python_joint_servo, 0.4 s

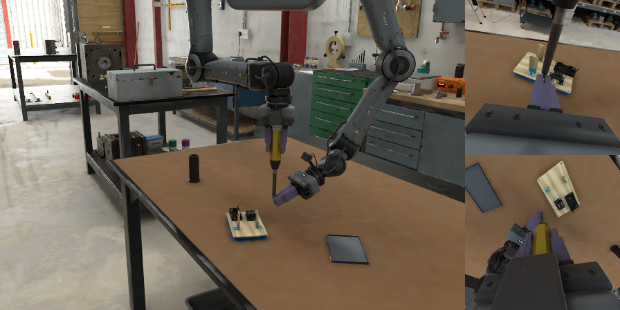R joints 0 2 -61 98 5 -96 49, 237 83 246, 0 0 -100, 12 -99 0, 32. L joints -8 28 -72 63 28 26 -154, 226 93 79, 63 -66 -41, -72 -69 -1, 2. Torso joints 705. Base. Camera 1417 395 594, -89 -34 -29, -36 93 1
right.servo_j([-0.004, 0.029, -1.057, 1.703, 0.092, -1.676, 0.856])
right.gripper.move(0.032)
left.servo_j([-0.132, 0.491, -1.257, 1.092, 0.486, 0.449, -2.686])
left.gripper.move(0.002)
torso.move(0.705)
base.move(0.000, 0.000, 0.000)

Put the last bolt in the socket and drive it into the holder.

right.servo_j([-0.003, 0.032, -1.060, 1.712, 0.093, -1.682, 0.859])
right.gripper.move(0.000)
left.servo_j([-0.134, 0.492, -1.257, 1.093, 0.489, 0.456, -2.685])
left.gripper.move(0.000)
